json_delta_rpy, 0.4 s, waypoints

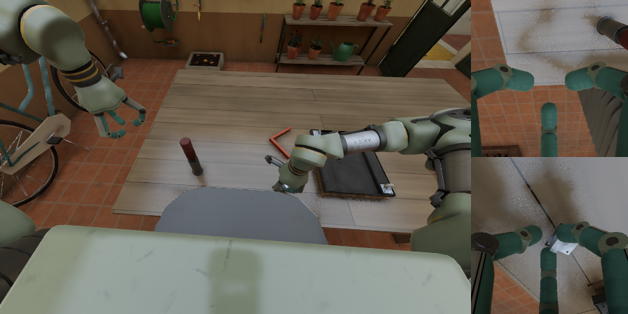R 326 -163 811, 0 0 -100, 50 -86 0, 18, tips 0 -17 145, 16 8 145, -15 7 145. L 392 343 1022, 0 -1 -100, 46 -89 0, 34, tips 0 25 133, 21 -13 132, -22 -13 132. Base. Camera 94 6 1368, 53 4 -85, 7 -100 0

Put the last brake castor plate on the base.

{"right": {"position": {"x": 2.0, "y": -22.8, "z": 7.4}, "rotation": {"roll": 0.4, "pitch": 0.2, "yaw": -24.5}, "grip": 0.11, "thumb": {"thumb_x": 0.0, "thumb_y": 0.1, "thumb_z": 0.0}, "index": {"index_x": -2.6, "index_y": 0.0, "index_z": -0.9}, "middle": {"middle_x": 3.4, "middle_y": 0.1, "middle_z": -0.8}}, "left": {"position": {"x": 0.1, "y": 0.1, "z": -0.1}, "grip": 0.25, "thumb": {"thumb_x": 0.0, "thumb_y": -0.1, "thumb_z": 0.0}, "index": {"index_x": -0.1, "index_y": 0.0, "index_z": 0.1}, "middle": {"middle_x": 0.1, "middle_y": 0.0, "middle_z": 0.1}}, "base": {"forward": -0.1, "left": 0.0, "turn_left": 0.0}}
